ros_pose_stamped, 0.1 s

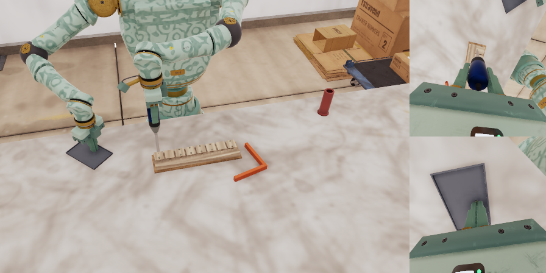R 372 -360 775, 0 0 -100, -73 68 0, 2. L 486 -130 986, -1 -2 -100, -100 -1 1, 37. Base. Camera 1365 -165 1711, -71 16 -69, 22 98 0
right_pose: {position: {x: 0.3716, y: -0.3601, z: 0.7752}, orientation: {x: -0.400, y: 0.917, z: 0.002, w: 0.000}}
right_gripper: {position: 0.0018}
left_pose: {position: {x: 0.4864, y: -0.1296, z: 0.9859}, orientation: {x: 0.710, y: -0.705, z: 0.007, w: 0.011}}
left_gripper: {position: 0.0371}
base: {forward: 0.0000, left: 0.0000, turn_left: 0.000}

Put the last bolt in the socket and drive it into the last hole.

right_pose: {position: {x: 0.3720, y: -0.3603, z: 0.7786}, orientation: {x: -0.400, y: 0.917, z: 0.002, w: 0.001}}
right_gripper: {position: 0.0000}
left_pose: {position: {x: 0.4834, y: -0.1271, z: 0.9903}, orientation: {x: 0.710, y: -0.704, z: 0.007, w: 0.011}}
left_gripper: {position: 0.0270}
